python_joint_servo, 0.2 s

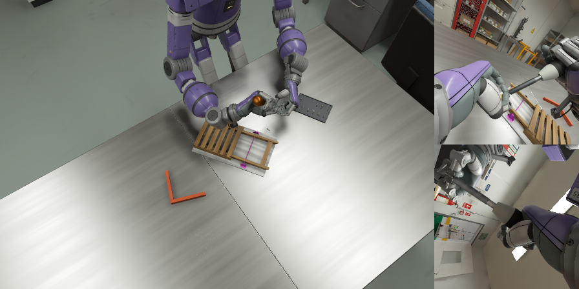R joints 28 20 -1 91 -43 60 6, 527 -132 241, 90 40 20, -44 77 46, 0, tips 35 62 104, 20 36 70, 5 35 69, -9 32 64. L joints 28 12 -29 100 48 -32 37, 470 -81 106, 2 -91 -41, -100 -1 -2, 0, tips 18 -41 106, 19 -53 107, 6 -45 63, -10 -43 56. Torso joints 455. Base. Camera 899 -590 1100, -39 22 -89, 55 84 -3
right.servo_j([0.484, 0.341, -0.021, 1.590, -0.753, 1.043, 0.112])
right.gripper.move(0.000)
right.move_thumb(0.035, 0.062, 0.104)
right.move_index(0.020, 0.036, 0.070)
right.move_middle(0.005, 0.035, 0.069)
right.move_ring(-0.009, 0.032, 0.064)
left.servo_j([0.490, 0.206, -0.504, 1.742, 0.838, -0.566, 0.641])
left.gripper.move(0.000)
left.move_thumb(0.018, -0.041, 0.106)
left.move_index(0.019, -0.053, 0.107)
left.move_middle(0.006, -0.045, 0.063)
left.move_ring(-0.010, -0.043, 0.056)
torso.move(0.455)
base.move(0.000, 0.000, 0.000)

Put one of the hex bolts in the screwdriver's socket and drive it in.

right.servo_j([0.438, 0.333, -0.016, 1.661, -0.782, 0.922, 0.145])
right.move_thumb(0.034, 0.064, 0.102)
right.move_index(0.022, 0.046, 0.058)
right.move_middle(0.005, 0.046, 0.058)
right.move_ring(-0.010, 0.044, 0.052)
left.servo_j([0.490, 0.206, -0.504, 1.742, 0.837, -0.566, 0.641])
left.move_thumb(0.018, -0.045, 0.104)
left.move_index(0.020, -0.048, 0.104)
left.move_ring(-0.010, -0.042, 0.056)
